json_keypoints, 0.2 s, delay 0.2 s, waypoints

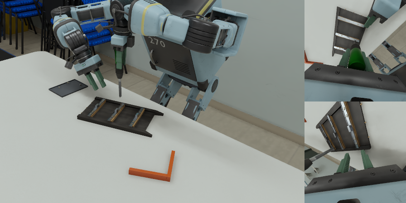R 432 -96 837, -14 52 -84, 21 -81 -54, 35. L 419 13 970, 1 0 -100, -90 -43 -1, 31. Base. Camera 1242 784 1461, -70 -51 -50, -63 77 8
{"right": {"points": [448.6, -158.5, 937.6, 426.0, -73.5, 851.5, 437.7, -118.0, 821.9]}, "left": {"points": [418.3, 12.5, 1089.8, 395.9, 1.6, 969.7, 442.1, 23.5, 970.0]}, "base": [0.0, 0.0, 0.000]}

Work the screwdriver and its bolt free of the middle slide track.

{"right": {"points": [439.3, -166.7, 942.9, 441.6, -57.1, 879.8, 430.3, -116.7, 827.0]}, "left": {"points": [436.4, 8.4, 1088.8, 432.2, -0.1, 968.8, 446.7, 14.0, 969.0]}, "base": [0.0, -0.3, 0.000]}
